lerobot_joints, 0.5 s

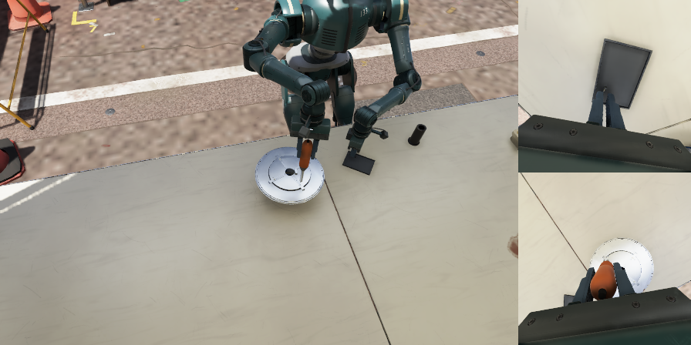R joints 104 35 -90 59 -94 92 -137, 630 -308 1052, 24 -9 -97, -35 -94 0, 32. L joints 58 1 -66 72 -128 99 111, 482 -32 791, 0 0 -100, 77 -64 0, 7. Torso joints 346. Base. Camera 1240 -597 1914, -55 13 -83, 22 97 0
{"right_j1.pos": 104.2, "right_j2.pos": 35.4, "right_j3.pos": -90.3, "right_j4.pos": 59.2, "right_j5.pos": -94.5, "right_j6.pos": 92.0, "right_j7.pos": -136.6, "right_grip.pos": 29, "left_j1.pos": 58.4, "left_j2.pos": 1.5, "left_j3.pos": -65.9, "left_j4.pos": 71.7, "left_j5.pos": -127.9, "left_j6.pos": 98.7, "left_j7.pos": 110.6, "left_grip.pos": 6, "t1.pos": 346.1, "forward.pos": 0.0, "left.pos": 0.0, "turn_left.pos": 0.0}

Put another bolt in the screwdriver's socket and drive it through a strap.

{"right_j1.pos": 104.3, "right_j2.pos": 35.4, "right_j3.pos": -90.2, "right_j4.pos": 59.3, "right_j5.pos": -94.4, "right_j6.pos": 92.2, "right_j7.pos": -136.6, "right_grip.pos": 0, "left_j1.pos": 58.2, "left_j2.pos": 1.5, "left_j3.pos": -66.0, "left_j4.pos": 71.5, "left_j5.pos": -128.0, "left_j6.pos": 98.3, "left_j7.pos": 110.3, "left_grip.pos": 7, "t1.pos": 346.2, "forward.pos": 0.0, "left.pos": 0.0, "turn_left.pos": 0.0}
